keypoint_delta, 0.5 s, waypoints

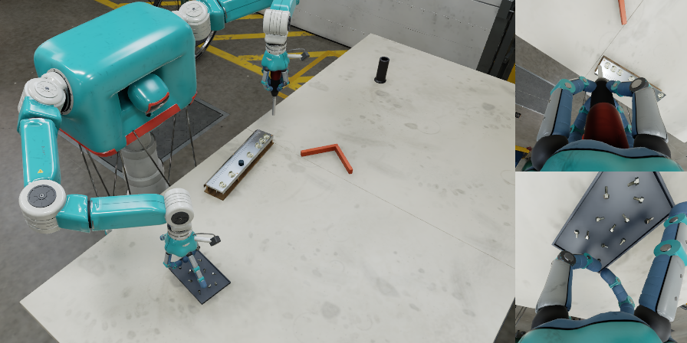R -194 1056 733, -5 100 -4, -77 -7 -64, 4, tips 0 -9 111, 96 0 108, 0 9 111, -96 0 108. L 57 857 1261, 0 100 1, 69 0 -72, 22, tips 0 19 120, 18 0 120, 0 -17 120, -18 0 120. Base. Camera 1091, 0 70 71, 100 0 0

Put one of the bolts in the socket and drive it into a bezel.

R483511511504500502497500497t500500500i499500501m500500500r500500500 L500499500489500511510500489t500480488i474506483m499522486r527506481 B500500500
